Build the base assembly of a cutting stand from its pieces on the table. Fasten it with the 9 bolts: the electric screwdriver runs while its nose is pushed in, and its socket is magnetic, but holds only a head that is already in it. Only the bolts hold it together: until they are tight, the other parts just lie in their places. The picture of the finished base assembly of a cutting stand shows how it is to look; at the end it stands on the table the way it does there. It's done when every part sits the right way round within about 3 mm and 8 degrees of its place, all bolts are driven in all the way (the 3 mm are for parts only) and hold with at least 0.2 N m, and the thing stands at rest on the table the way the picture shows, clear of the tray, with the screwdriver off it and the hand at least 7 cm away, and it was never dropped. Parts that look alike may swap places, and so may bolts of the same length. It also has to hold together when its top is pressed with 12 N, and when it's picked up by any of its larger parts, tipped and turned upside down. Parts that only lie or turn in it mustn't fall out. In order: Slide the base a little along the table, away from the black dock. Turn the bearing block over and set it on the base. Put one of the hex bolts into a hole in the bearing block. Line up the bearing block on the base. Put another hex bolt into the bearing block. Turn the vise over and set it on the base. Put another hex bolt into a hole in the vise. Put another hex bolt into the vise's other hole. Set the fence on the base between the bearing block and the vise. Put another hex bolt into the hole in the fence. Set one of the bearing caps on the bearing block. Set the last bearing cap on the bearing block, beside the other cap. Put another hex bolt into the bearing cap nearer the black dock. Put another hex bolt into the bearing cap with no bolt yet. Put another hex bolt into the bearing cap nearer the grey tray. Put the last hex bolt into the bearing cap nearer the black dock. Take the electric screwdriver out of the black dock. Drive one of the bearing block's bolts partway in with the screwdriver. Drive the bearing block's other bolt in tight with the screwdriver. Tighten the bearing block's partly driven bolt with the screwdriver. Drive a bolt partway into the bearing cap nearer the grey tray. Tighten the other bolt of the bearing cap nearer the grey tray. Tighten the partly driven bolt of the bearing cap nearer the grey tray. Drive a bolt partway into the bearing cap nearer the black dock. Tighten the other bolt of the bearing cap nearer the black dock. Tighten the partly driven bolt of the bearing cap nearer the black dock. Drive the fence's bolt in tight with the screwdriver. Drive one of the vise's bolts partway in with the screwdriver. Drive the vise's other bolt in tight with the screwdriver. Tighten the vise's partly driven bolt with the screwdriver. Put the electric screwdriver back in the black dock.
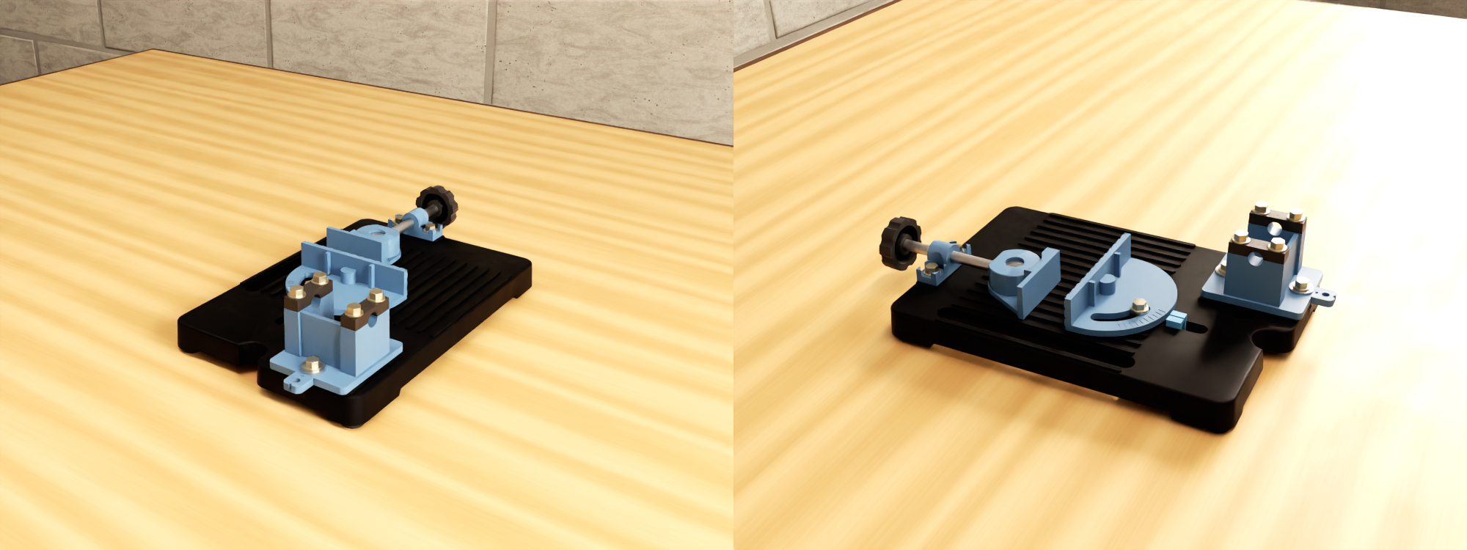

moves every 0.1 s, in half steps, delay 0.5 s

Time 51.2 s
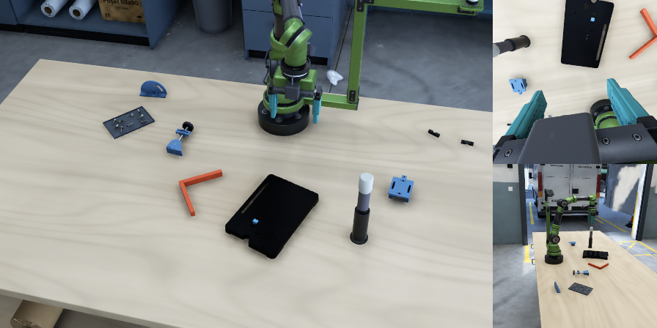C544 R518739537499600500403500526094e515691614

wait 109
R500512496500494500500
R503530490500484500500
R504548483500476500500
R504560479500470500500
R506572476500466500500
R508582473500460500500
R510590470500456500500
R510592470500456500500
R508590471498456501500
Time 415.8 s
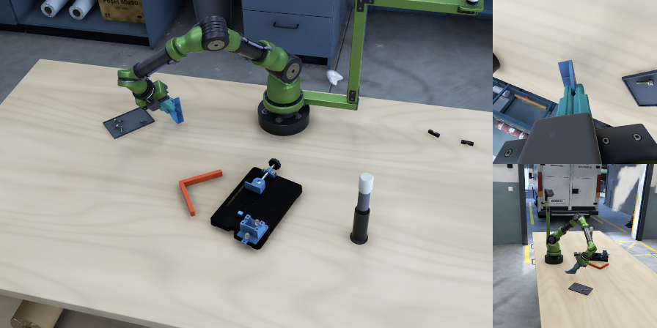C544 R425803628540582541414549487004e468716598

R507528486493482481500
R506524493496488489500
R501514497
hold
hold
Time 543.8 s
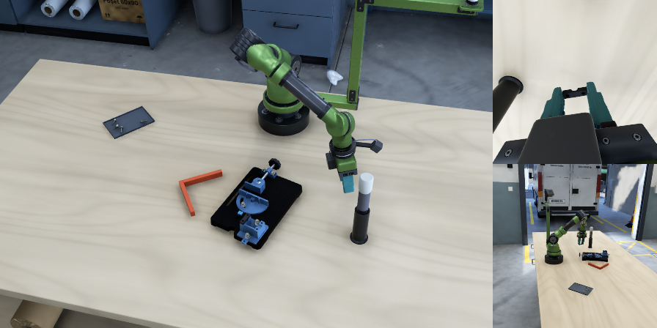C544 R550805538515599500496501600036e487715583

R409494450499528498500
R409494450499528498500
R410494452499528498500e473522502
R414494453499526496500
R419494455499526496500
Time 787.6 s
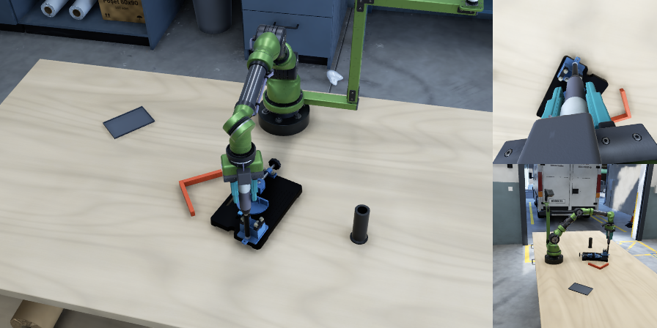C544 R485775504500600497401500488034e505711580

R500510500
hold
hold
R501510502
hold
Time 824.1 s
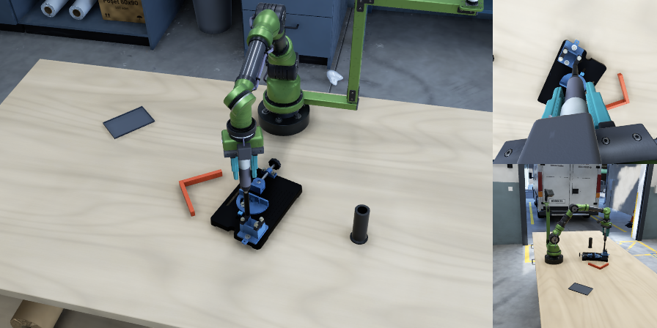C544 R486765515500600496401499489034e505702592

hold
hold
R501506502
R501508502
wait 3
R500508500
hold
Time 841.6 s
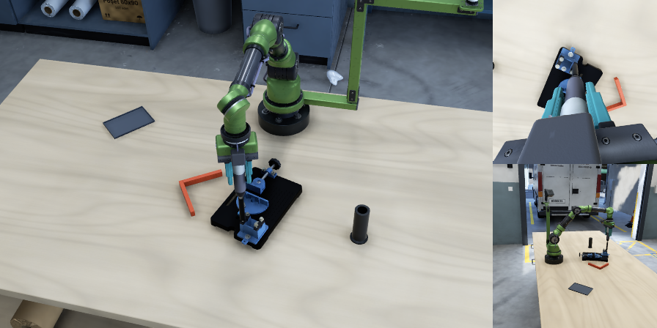C544 R482765510500600496400500492034e503706586

R500508500
hold
hold
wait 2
R501508502
hold
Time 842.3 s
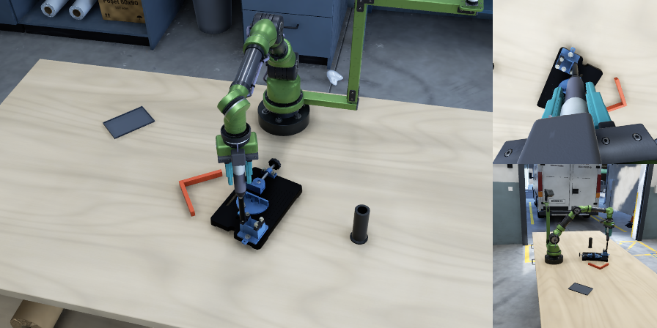C544 R482765510500600496400499492034e503706587

R498508501
hold
R500508500
hold
hold
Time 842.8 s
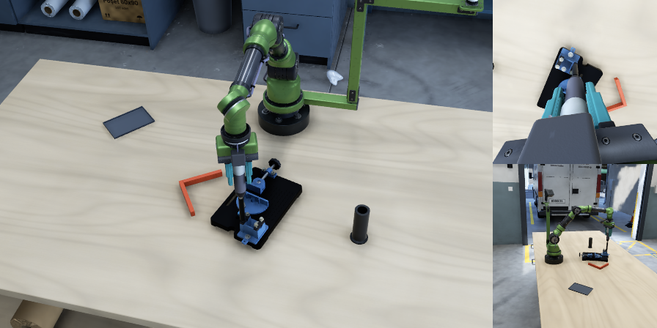C544 R482765510500600496400499492034e503706587

hold
hold
hold
hold
hold
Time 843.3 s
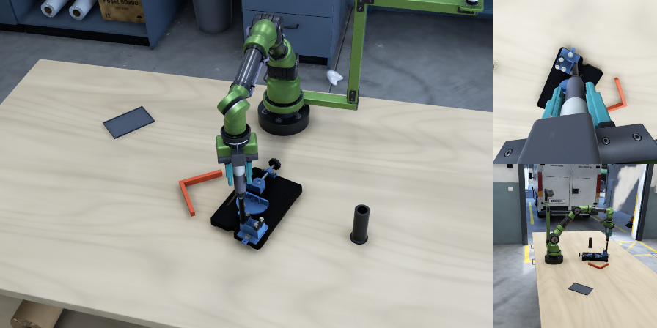C544 R482765510500600496400500492034e503706587

hold
hold
hold
hold
hold
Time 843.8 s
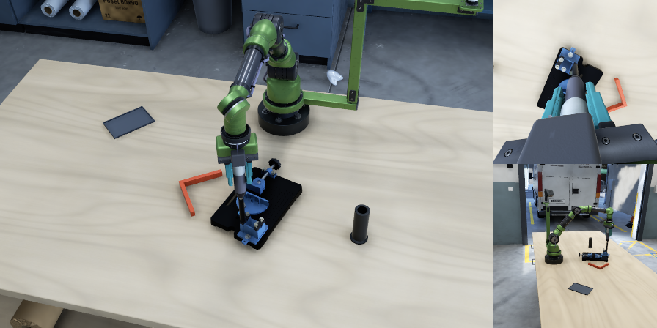C544 R482765510500600496400500492034e503706587

hold
hold
hold
hold
hold
hold
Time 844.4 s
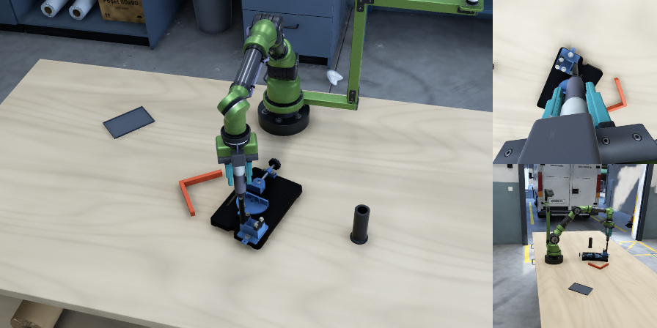C544 R482765510500600496400500492034e503706587

hold
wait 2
R500510500
hold
R500510500
hold
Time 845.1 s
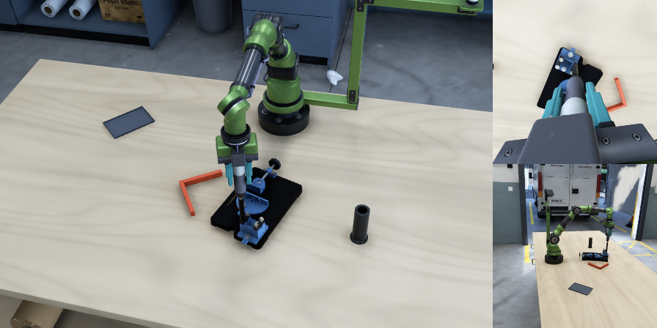C544 R482765510500600496400500492034e503706587

R500510500
hold
R500510500
hold
R500510500
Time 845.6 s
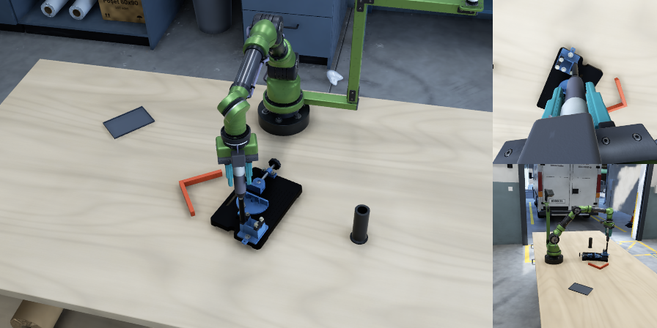C544 R482766510500600496400500492034e503706587

hold
R501510502
hold
R500510500
hold
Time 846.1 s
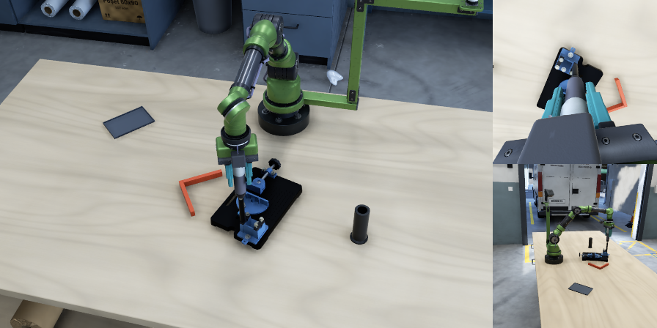C544 R482766510500600496400500492034e503706586

R500510500
hold
R500510500
R500512500
hold
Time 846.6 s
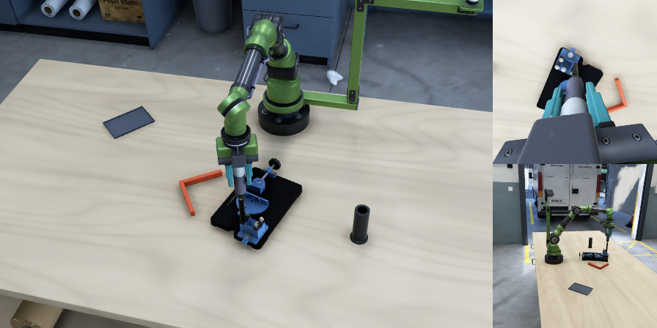C544 R482766510500600496400499492034e503706587

hold
hold
hold
hold
R500512500
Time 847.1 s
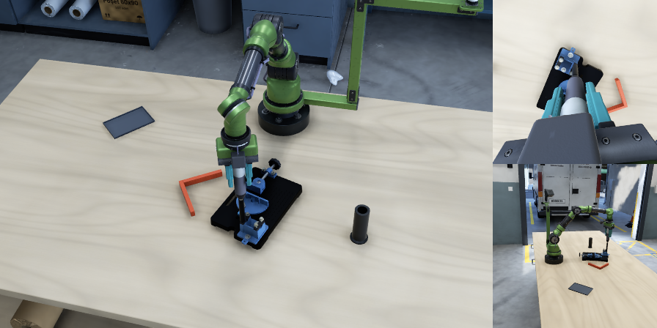C544 R482767510500600496400500492034e503706586

hold
hold
hold
R501512502
hold
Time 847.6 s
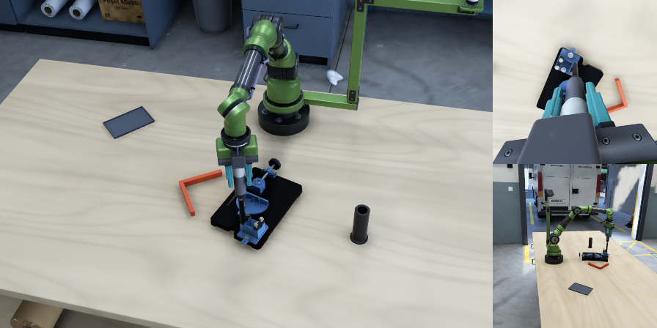C544 R482767510500600496400500491034e503706586

hold
R500512500
hold
hold
hold
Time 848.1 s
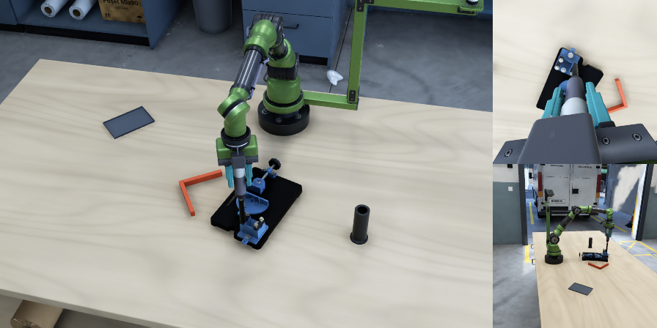C544 R482767510500600496400499491034e503706587

hold
hold
hold
hold
hold
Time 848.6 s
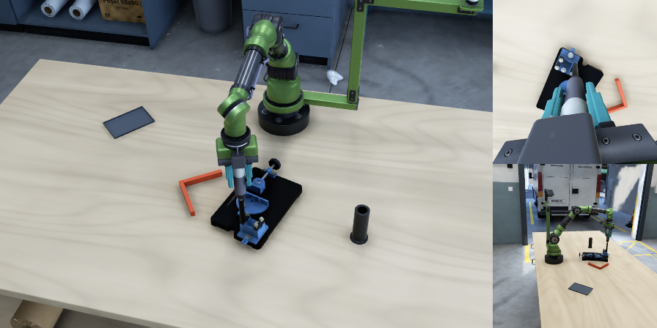C544 R482767510500600496400500492034e503706587

hold
hold
hold
hold
hold
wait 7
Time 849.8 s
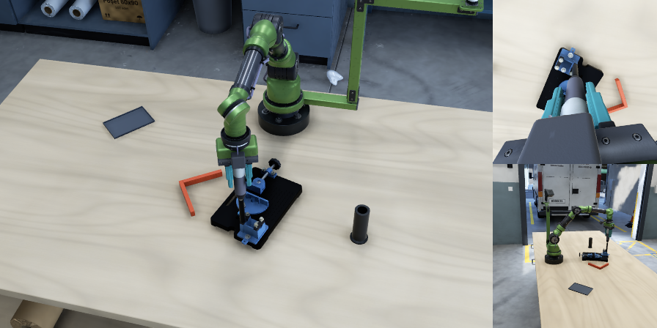C544 R482767510500600496400500492034e503706587

hold
hold
hold
hold
hold
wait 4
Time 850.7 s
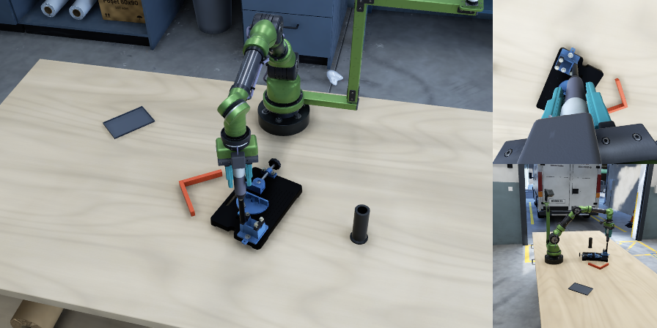C544 R482767510500600496400500492034e503706587

hold
hold
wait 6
R500510500
R500500500
R500488500
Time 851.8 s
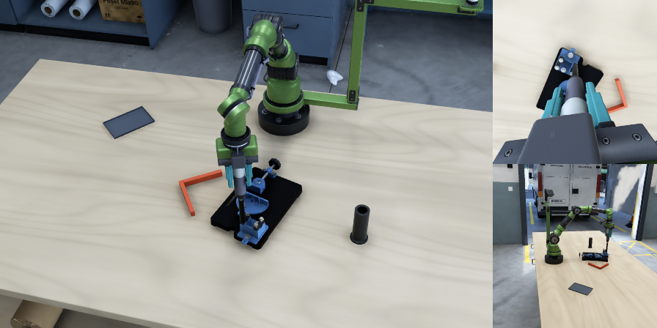C544 R482767510500600496400500492034e503706587

R500478500
R501468502
R506464510
R512468519500498500500
R513488523
R515508522500498500500
R510518513
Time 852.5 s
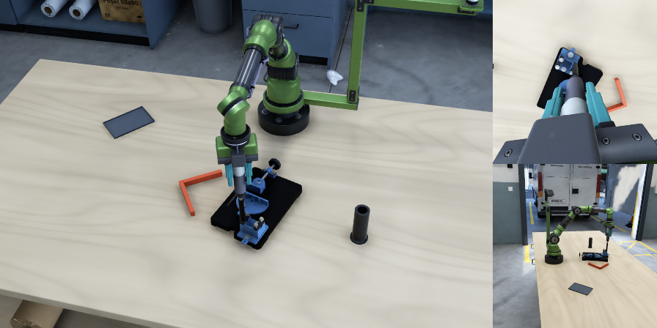C544 R482765510500600496400500492034e503706586

R503518503
R500512500
hold
hold
hold
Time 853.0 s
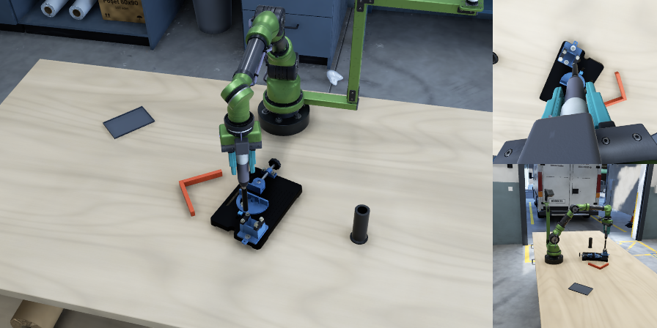C544 R485760514500600496400500490034e505702591

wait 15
R500500500
R500504500
R500506500
R500506500
R500506500
R500506500
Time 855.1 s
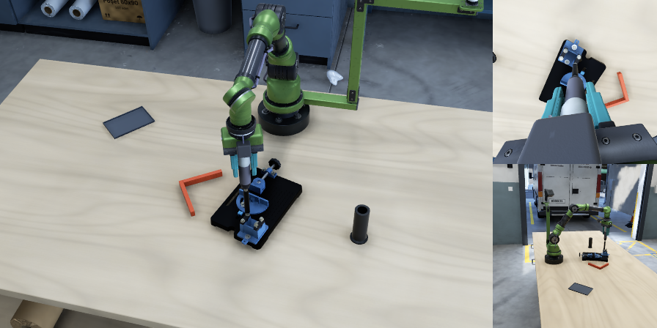C544 R486763515500600496400500490034e505702592

R500508500
R500510500
R500510500
hold
R500504500
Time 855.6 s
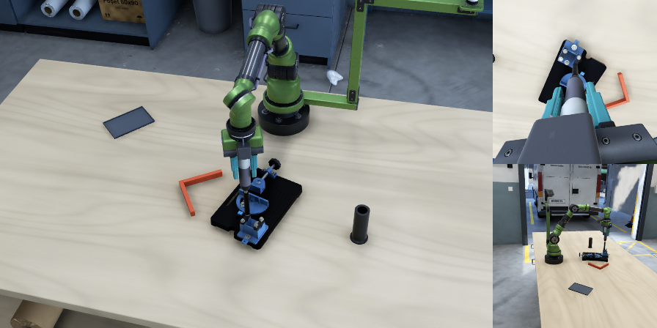C544 R485765515500600496400499490034e505702592

R500508500
R500510500
hold
R500508500
R500510500
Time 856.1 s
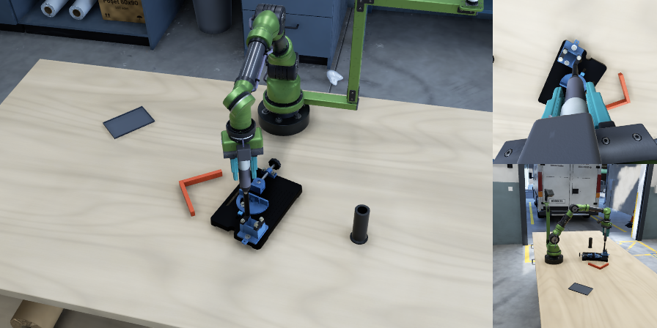C544 R485766515500600496400500490034e505702592

hold
hold
R501510502
hold
R500510500
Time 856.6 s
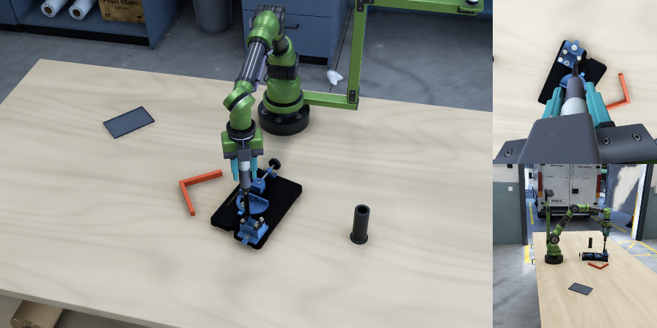C544 R485766515500600496400500490034e505702592

R500510500
R500512500
hold
hold
R501512502
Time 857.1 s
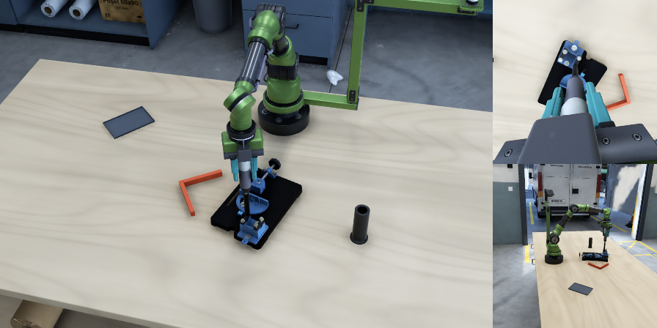C544 R486767515500600496400499490034e505702592

R501512502500500500500
hold
hold
R500510500
hold
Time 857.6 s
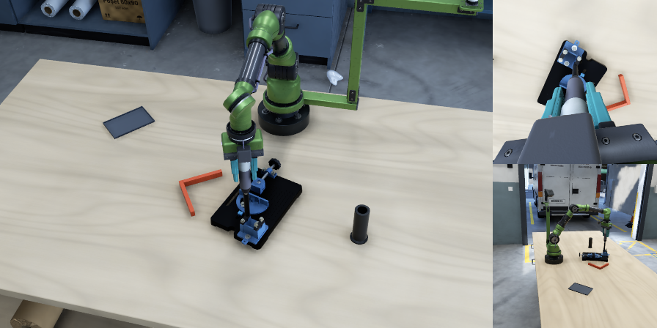C544 R485767515500600496401500490034e505702592

R500512500
hold
hold
hold
hold
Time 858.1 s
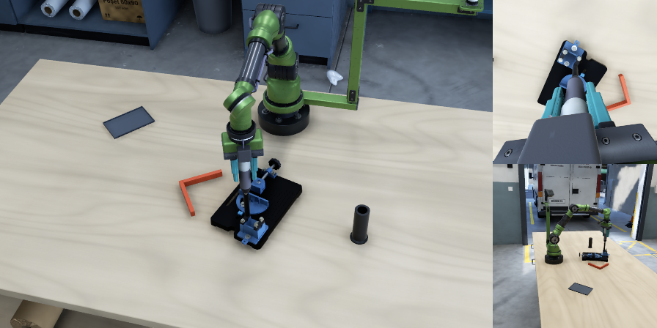C544 R485767515500600496401500490034e505702592

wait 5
Re492500501
hold
hold
hold
hold
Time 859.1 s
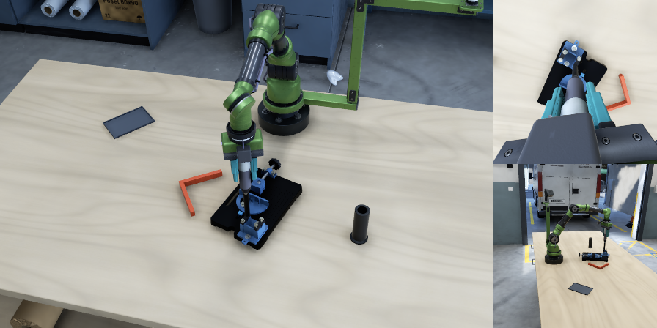C544 R485767515500600496401500490034e505702592

hold
hold
hold
hold
hold
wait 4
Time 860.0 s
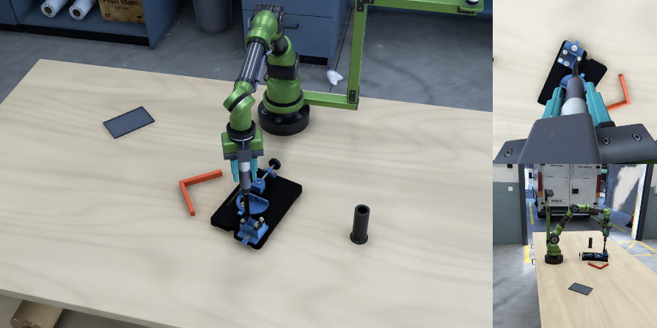C544 R485767515500600496401500490034e504702592

hold
hold
hold
hold
hold
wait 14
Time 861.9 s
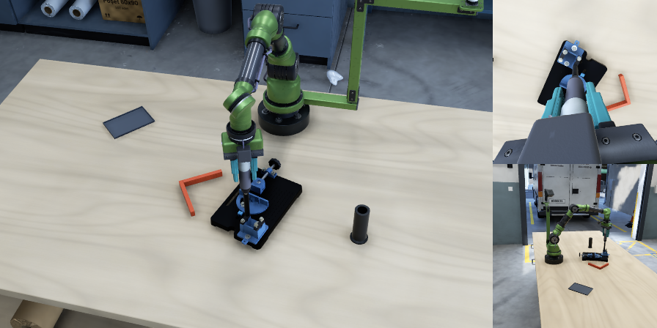C544 R485767515500600496401500490034e504702592

hold
hold
hold
hold
hold
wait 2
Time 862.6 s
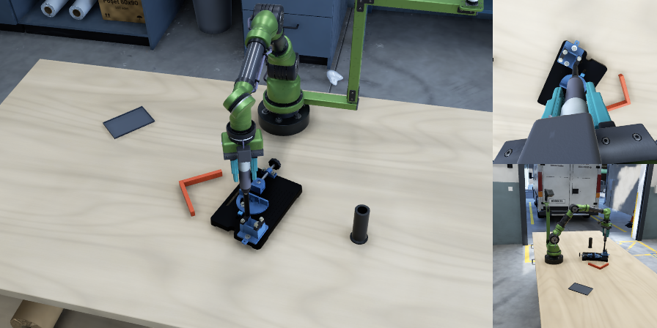C544 R485767515500600496401500490034e504702592

hold
hold
hold
hold
hold
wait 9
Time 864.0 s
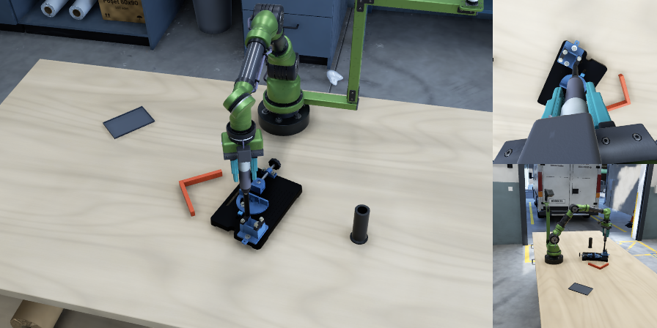C544 R485767515500600496401500490034e504702592

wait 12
R501504502
R501492502
R501480502
R500470500
R505460496
R514464488499496498500
R528472478499492498500
R537482470500490500500
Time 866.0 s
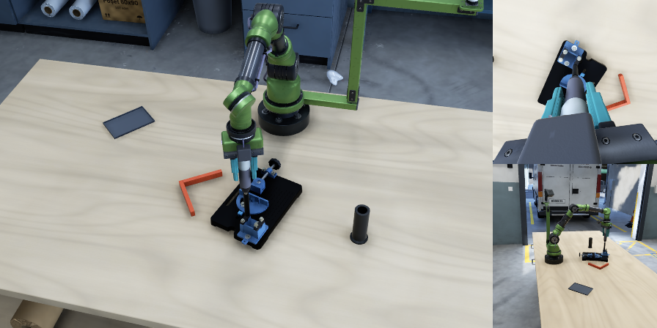C544 R485766515500600496401499490034e504702592

R537488470498490501500
R529492475498492501500
R517494484500496500500
hold
hold
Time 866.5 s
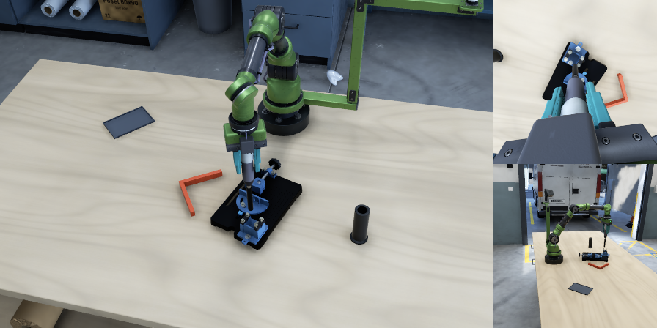C544 R489758512501600496401500487034e505703590

hold
hold
hold
hold
hold
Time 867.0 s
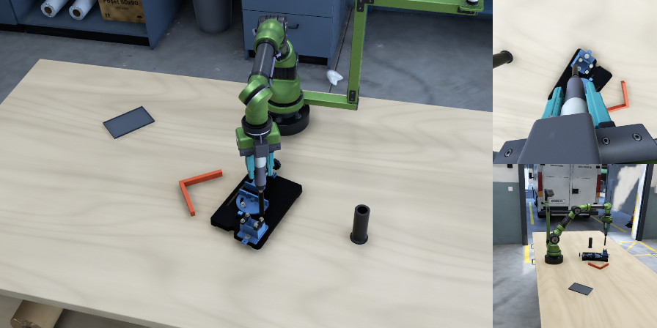C544 R495756507501600496402500481034e506706586

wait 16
R501500502
R499506507
R499512513
R498516512
R499518507
R499518503
R501512502
R500506500
hold
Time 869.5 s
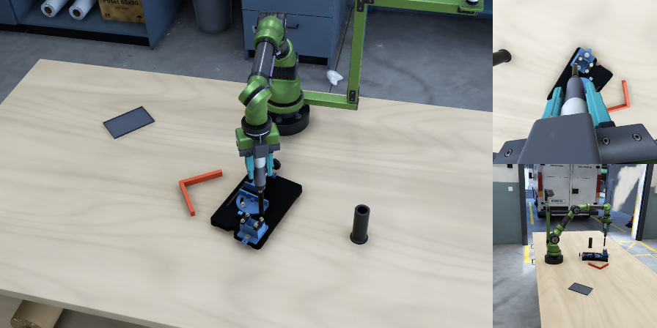C544 R495758509501600495402500481034e507705587

R500498500
hold
hold
hold
hold
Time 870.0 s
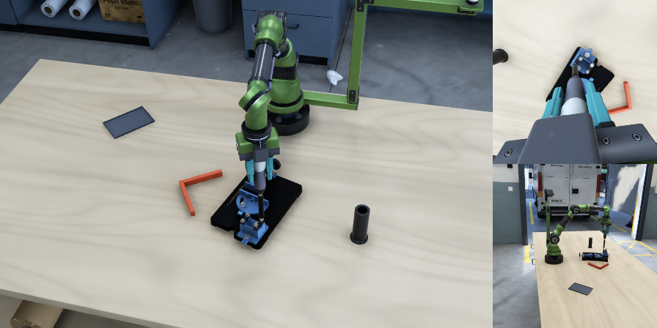C544 R495762509501600496402500481034e506704588

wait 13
R501502502
R499504503
R499504503
R500504500
hold
R499502498
R499502498
R499502498
hold
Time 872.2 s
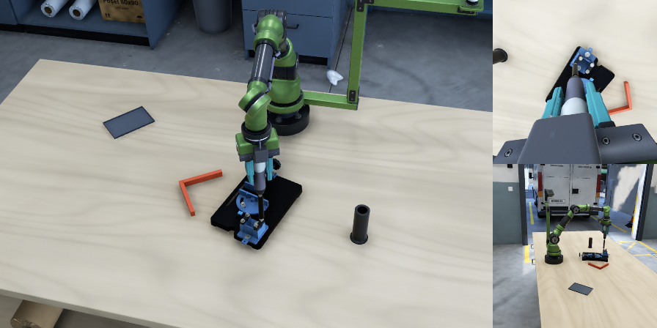C544 R495763509501600495402500481034e506704589

hold
hold
hold
hold
hold
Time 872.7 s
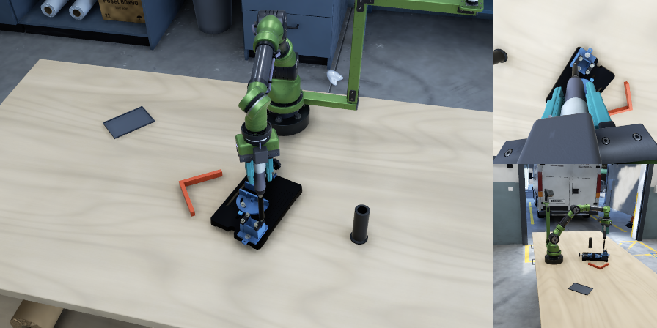C544 R495763509501600496402500481034e506704588

hold
hold
hold
hold
hold
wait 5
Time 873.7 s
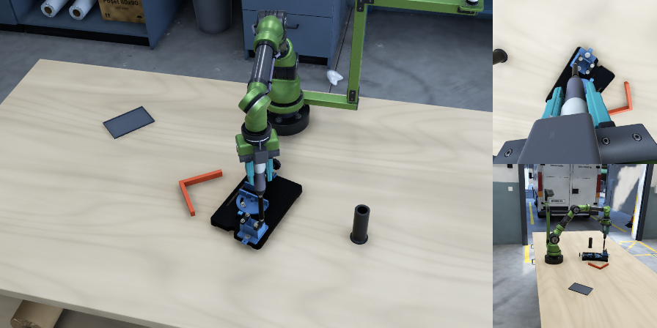C544 R495763509501600496402500481034e506704588

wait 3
R499504498
R499506498
hold
R500506500
hold
R500506500
R500508500
hold
hold
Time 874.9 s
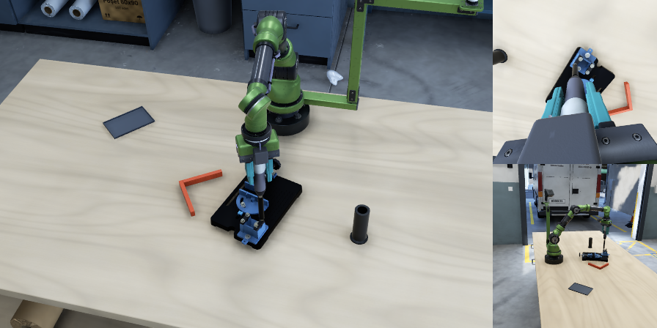C544 R495764509501600496402500481034e506704588

R500504500
hold
R500506500
R502506499
R502506499
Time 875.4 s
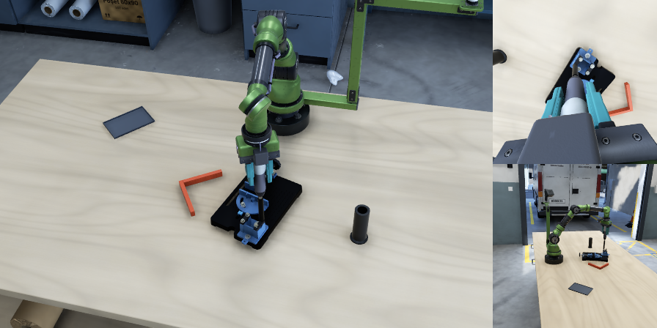C544 R495764509501600495402500481034e506704588

R500506500
R501508502
hold
R498506501
R500508500
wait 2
